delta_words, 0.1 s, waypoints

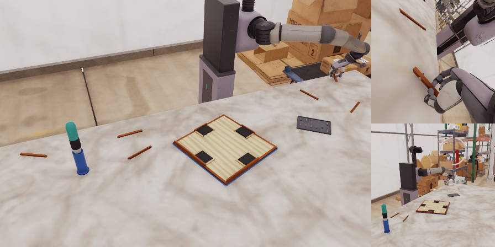R 827 907 1590, -1 100 1, -99 -1 16, 0, tips 15 31 90, 16 49 91, 5 38 52, -8 36 47. Base. Camera 914, 0 61 79, 100 0 0

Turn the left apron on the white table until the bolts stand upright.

R left 4 down 1 away 5 ccw 13t501505498i501494497m500500500r500500500 B500500500
